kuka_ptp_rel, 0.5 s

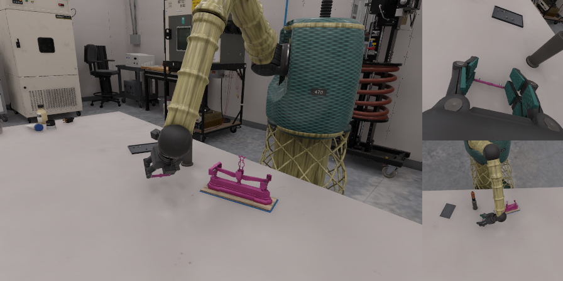R joints 121 10 -9 95 142 66 -24, 616 -506 54, -60 -46 -65, -61 79 0, 67. Torso joints 604. Camera 1378 -160 429, -92 -22 -32, -24 97 3

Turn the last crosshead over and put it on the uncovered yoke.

PTP_REL {A1 1.99, A2 -0.29, A3 1.66, A4 0.33, A5 1.29, A6 1.11, A7 6.60}
GRIP(60.9)
SET_torso({t1 -0.8})
